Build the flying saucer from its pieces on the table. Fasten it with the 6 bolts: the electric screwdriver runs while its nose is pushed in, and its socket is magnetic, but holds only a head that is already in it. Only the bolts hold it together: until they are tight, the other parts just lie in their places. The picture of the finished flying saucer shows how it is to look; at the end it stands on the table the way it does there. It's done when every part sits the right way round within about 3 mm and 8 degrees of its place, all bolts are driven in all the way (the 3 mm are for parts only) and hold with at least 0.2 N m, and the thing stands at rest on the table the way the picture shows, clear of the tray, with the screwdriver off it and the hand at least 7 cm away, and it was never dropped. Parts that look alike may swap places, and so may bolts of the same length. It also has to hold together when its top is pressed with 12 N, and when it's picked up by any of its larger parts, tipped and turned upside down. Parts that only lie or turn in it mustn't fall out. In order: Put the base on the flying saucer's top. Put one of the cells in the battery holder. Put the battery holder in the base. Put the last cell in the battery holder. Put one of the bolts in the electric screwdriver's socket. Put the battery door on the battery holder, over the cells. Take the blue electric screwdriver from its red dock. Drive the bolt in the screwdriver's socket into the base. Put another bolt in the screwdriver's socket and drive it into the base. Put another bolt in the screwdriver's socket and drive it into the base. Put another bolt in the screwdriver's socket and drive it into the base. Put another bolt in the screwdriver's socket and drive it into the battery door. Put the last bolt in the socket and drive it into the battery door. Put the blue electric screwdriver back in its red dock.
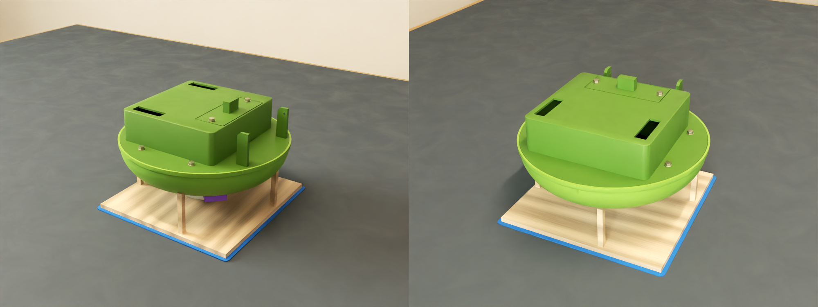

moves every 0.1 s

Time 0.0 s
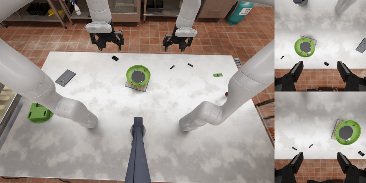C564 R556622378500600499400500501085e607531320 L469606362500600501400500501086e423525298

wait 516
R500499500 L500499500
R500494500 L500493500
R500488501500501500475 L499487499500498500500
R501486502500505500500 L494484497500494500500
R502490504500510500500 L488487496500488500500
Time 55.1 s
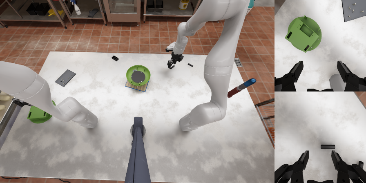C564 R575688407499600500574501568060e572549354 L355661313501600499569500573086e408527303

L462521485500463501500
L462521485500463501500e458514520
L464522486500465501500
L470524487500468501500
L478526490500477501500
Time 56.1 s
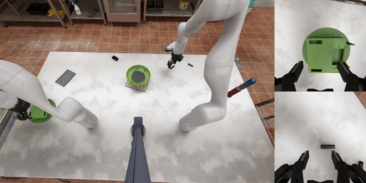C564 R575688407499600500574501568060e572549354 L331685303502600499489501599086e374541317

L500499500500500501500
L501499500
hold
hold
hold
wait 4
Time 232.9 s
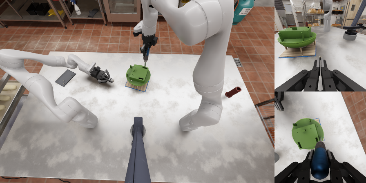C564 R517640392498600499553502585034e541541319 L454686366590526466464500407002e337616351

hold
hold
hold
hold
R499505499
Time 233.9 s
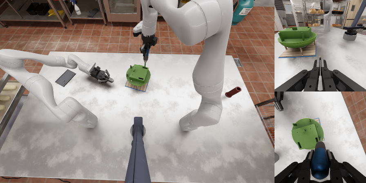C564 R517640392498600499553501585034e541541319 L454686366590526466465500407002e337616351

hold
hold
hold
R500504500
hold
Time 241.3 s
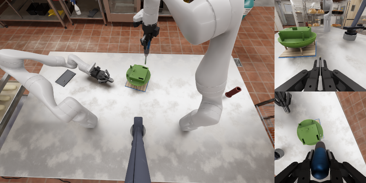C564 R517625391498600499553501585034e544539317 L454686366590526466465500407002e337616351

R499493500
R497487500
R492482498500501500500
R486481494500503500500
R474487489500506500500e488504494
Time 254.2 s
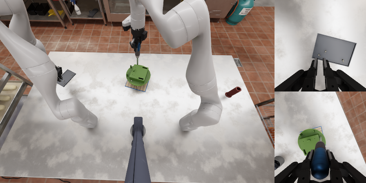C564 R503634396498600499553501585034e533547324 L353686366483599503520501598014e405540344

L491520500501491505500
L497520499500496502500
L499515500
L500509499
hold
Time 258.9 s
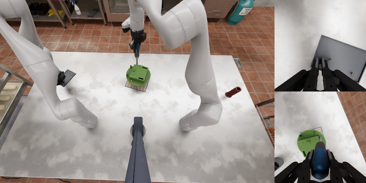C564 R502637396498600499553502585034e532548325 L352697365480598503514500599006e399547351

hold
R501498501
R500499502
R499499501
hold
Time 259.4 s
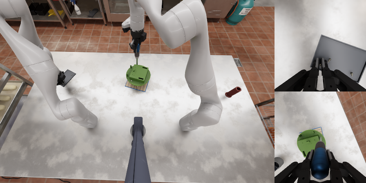C564 R502637397498600499553502585034e532548325 L352697365480598503514500599006e399547351

R499499499
R501499499
R502499499
R501499500
hold
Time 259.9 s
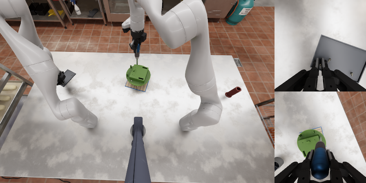C564 R502637396498600499553502585034e532548324 L352697365480598503514500599006e399547351

R499500501
hold
R500501501
hold
hold
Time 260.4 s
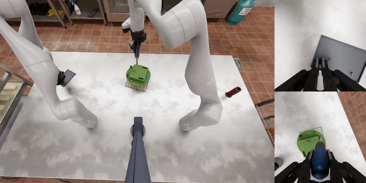C564 R502638397498600499553502585034e532548325 L352697365480598503514500599006e399547351

R500500500
hold
R500499500
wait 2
R500500500 L499501502
R500502500 L495501504
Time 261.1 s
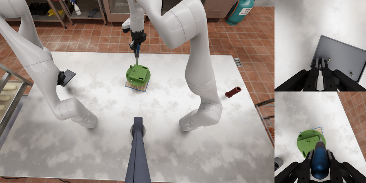C564 R502638397498600499553502585034e532548325 L352697365480598503514500599006e399547352

R500504500e497501497 L492501506
R500505500 L491501506
R500506500 L491501506
R500507500 L491501506
L491501505
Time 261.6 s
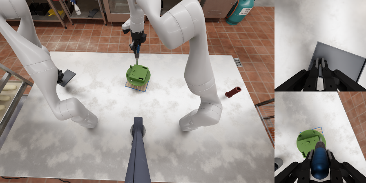C564 R502639397498600499553502585034e531549325 L347697369480598503514500599006e397548353

R500506500 L490501505
L490501505
L490501505
L491501505
L492501505
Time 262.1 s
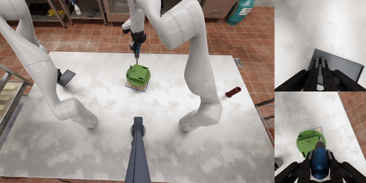C564 R502639397498600499553502585034e531549325 L342697371480598503514500599006e395550354

L494500504500500500514
L497500502500500500505
hold
hold
hold
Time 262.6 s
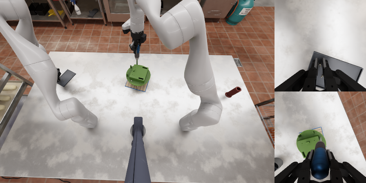C564 R502639397498600499553502585034e531549325 L341697372480598503514500599011e394551355

hold
R500506500
hold
L500498500
L500495500
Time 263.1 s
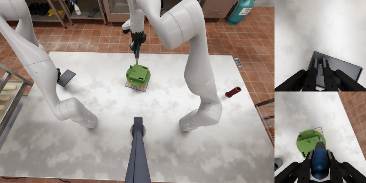C564 R502639397498600499553502585034e531549325 L341696372480598503514500599011e395551355

L501493500499500497503
L505494500498500492500
L507496499498500487500
L510498499498500482495e468504488
L508498499498500484500
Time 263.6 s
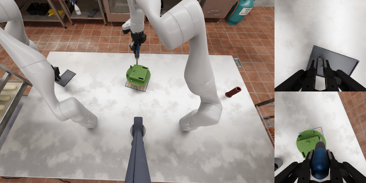C564 R502639397498600499553502585034e531549325 L345694372499600500514500599008e389550351

R499506500501500500500
R500506500
hold
hold
hold
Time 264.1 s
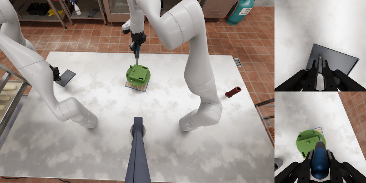C564 R502640396498600499553502585034e531549325 L345694372504600499514500599009e385551350

hold
hold
hold
R500505500
hold
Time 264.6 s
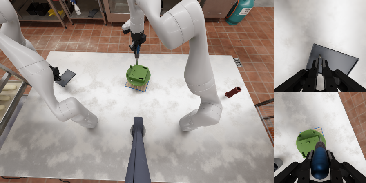C564 R502640396498600499553502585034e531549325 L345694372504600499514500599009e385551350

hold
R500505500
hold
hold
hold
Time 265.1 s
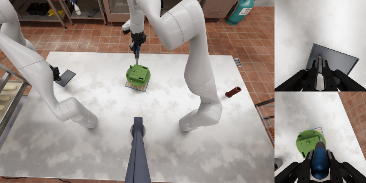C564 R502640396498600499553502585034e531549325 L345694372504600499514500599009e385551350

R500505500
hold
hold
hold
hold
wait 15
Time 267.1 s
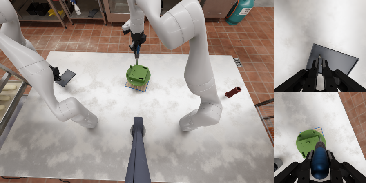C564 R502640396498600499553502585034e531549325 L345694372504600499514500599009e385551350

R500503500 L501502500500498499500
R500499500 L502505500499492499500
R500493500 L503508500499490500500
R500487500 L502507501500493500500
R500478501 L501505499500496500500
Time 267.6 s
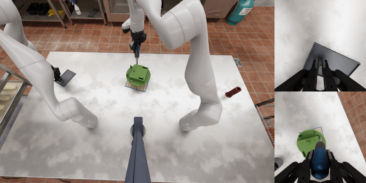C564 R502636396498600500553501585034e532548324 L346696372505600499502501600009e385553352

R500470501 L500504499
R500473500 L501504499
R499477499
R500485500
R501493500
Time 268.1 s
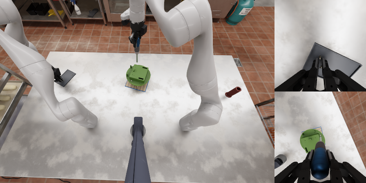C564 R502625396498600500553501585034e534547325 L346697372504600499502501600009e384553353

hold
hold
L500501500500500500495
hold
hold
hold
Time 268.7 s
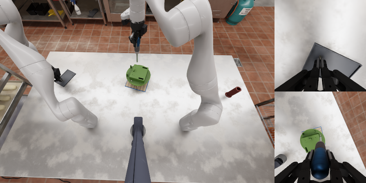C564 R502625396498600500553501585034e535547325 L346697372504600500502500600002e384553353

hold
hold
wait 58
L500499499
L500494499
L501486499499499499500
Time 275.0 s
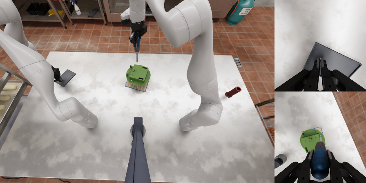C564 R502625396498600500553501585034e535547325 L347696371504600499501501600002e385553352

L505478500498496498500
L512478500497491497500
L520483501494484495500
L528490500492478492500
L533495500490474490500
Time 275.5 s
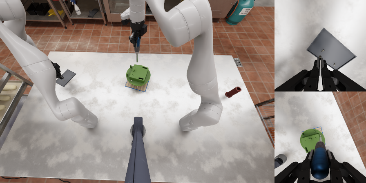C564 R502625396498600500553501585034e535547325 L355687372513599494480509598002e392550353

L535499498489473490500
L536500499489473490500
L536500498488472491500
L535500499487473492500
L535500499485475492500
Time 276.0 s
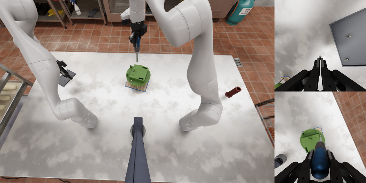C564 R502625396498600500553501585034e535547325 L373686371534593486440533573002e396555361

L532499498484476493500
L533499497483476493500
L534499497482475493500
L536499498481475493500
L536499498480476494500
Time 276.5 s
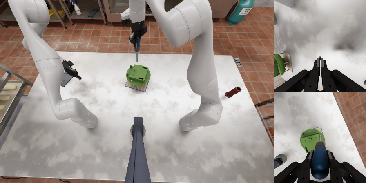C564 R502625396498600500553501585034e535547325 L393685371555581477422559520002e399563369

L536499498480478494500
L535499498479480495500
L534500498477481495500
L535499498476481495500
L536499497476481496500
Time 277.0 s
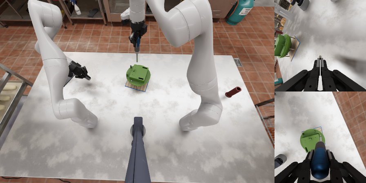C564 R502625396498600500553501585034e535547325 L409685370569566471427563471002e404573378

L537498498475481496500
L536499498474483496500
L535500498473484497500
L535499498472486497500
L534498498472487497500
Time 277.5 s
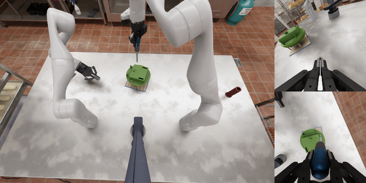C564 R502625396498600500553501585034e535547325 L430684369583545466448536423002e411585386

L535498498472488498500e518529514
L538499497472488498500
L538500495475490498500
L534502493482493498500
L528503493490495498500
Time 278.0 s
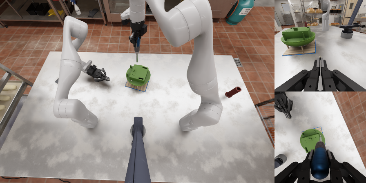C564 R502625396498600500553501585034e535547325 L449685367590527464463501407002e421598392

L521505493495497499500
L514504495
L507503497
hold
L500500500
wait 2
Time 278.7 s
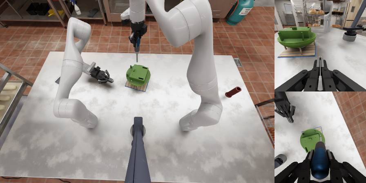C564 R502625396498600500553501585034e535547325 L454686365590525465465498406002e424600392

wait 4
R500498500
R499494500
R498488499
R494484496500501500500
R488483492500502500500e495502497
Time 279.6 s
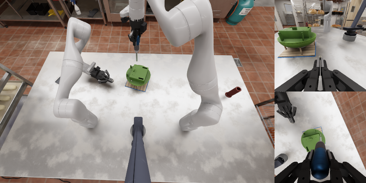C564 R501621396498600500553501585034e535546325 L454686365590526465465499406002e424600392

R477490485500503500500
R468500478500505500500
R463507473500506500500
R461507472500506500500
R461507471500506500500
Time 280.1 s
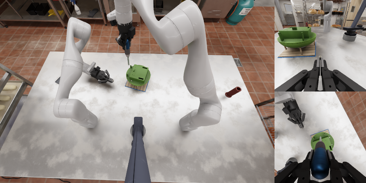C564 R485621384498600500561501579034e528548319 L454686365590526465465499406002e424600392

R460508470500506500500e480510485
R461507471500506500500
R462507474500507500500
R464509476500507501500
R465511476500505501500
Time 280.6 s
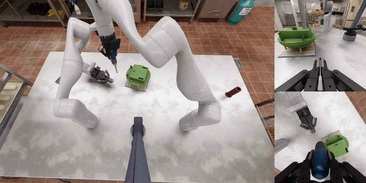C564 R467625371499600500569501572034e519554312 L454686365590526465465499406002e424600392

R474515482500503500500
R486519490500502500500
R495520497
R498515499500501501500
R499508499
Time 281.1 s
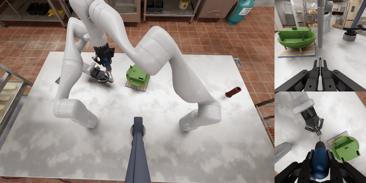C564 R457634364498600500572501569034e514557309 L454686365590526466465499406002e424600392

hold
hold
R501499501
hold
hold
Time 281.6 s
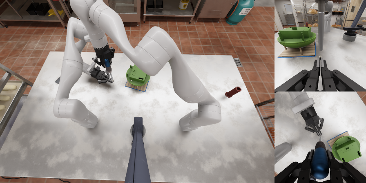C564 R457636364498600500573501569034e514557309 L454686365590526465465499406002e424600392

hold
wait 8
R499501500
R499504500
R499507500
R499508501e495505498
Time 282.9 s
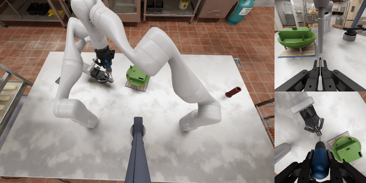C564 R457638364498600500573501569034e514558309 L454686365590526465465499406002e424600392

R499507501
R500505501 L500499500
R500502500
R500501499
R500500499500498500500
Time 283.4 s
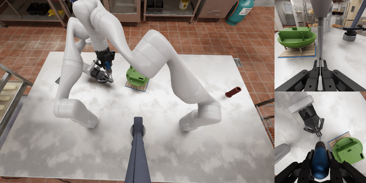C564 R457641364498600500573501569034e513559308 L454686365590526465465499406002e424600392

R500499500500495500500
R500498500499497500500
R500499500499503500500
R500499500500506500500
R501499500500507500500
